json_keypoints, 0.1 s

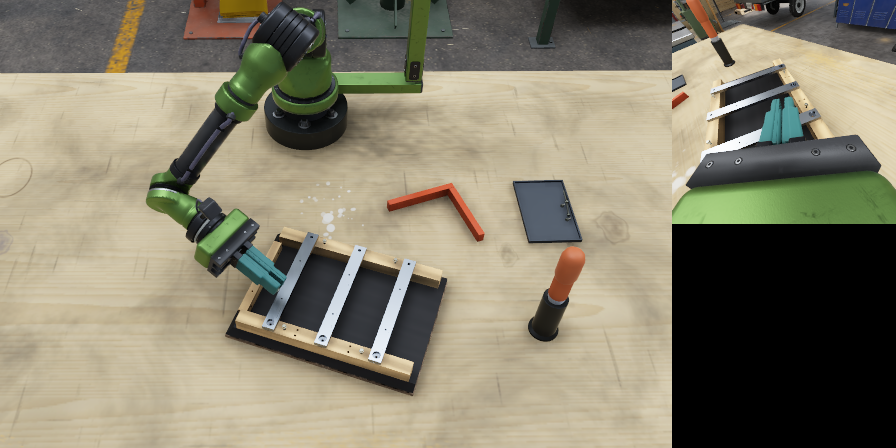R 470 -37 93, 54 77 -33, 82 -58 0, 5. Camera 1101 52 983, -64 1 -77, 1 100 0
{"arm": {"points": [405.3, -130.0, 132.8, 460.2, -30.2, 93.1, 480.8, -44.7, 93.1]}}

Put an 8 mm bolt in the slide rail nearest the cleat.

{"arm": {"points": [399.4, -139.8, 122.7, 475.8, -53.0, 89.0, 489.7, -67.6, 88.9]}}
